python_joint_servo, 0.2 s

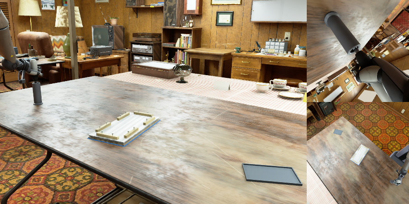R joints 124 -3 24 100 9 48 -122, 627 6 164, 92 -37 -17, 30 90 -31, 0, tips 29 54 84, 17 31 62, 5 32 64, -8 30 62. Torso joints 730. Base. Camera -233 -1338 438, 77 58 -27, 60 -80 1
arm.servo_j([2.160, -0.057, 0.420, 1.752, 0.160, 0.832, -2.133])
arm.gripper.move(0.000)
arm.move_thumb(0.029, 0.054, 0.084)
arm.move_index(0.017, 0.031, 0.062)
arm.move_middle(0.005, 0.032, 0.064)
arm.move_ring(-0.008, 0.030, 0.062)
torso.move(0.730)
base.move(0.000, 0.000, 0.000)

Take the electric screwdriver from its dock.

arm.servo_j([2.299, -0.035, 0.447, 1.798, 0.234, 0.747, -2.172])
arm.move_thumb(0.027, 0.060, 0.081)
arm.move_index(0.017, 0.039, 0.048)
arm.move_middle(0.005, 0.036, 0.047)
arm.move_ring(-0.009, 0.035, 0.042)
torso.move(0.728)
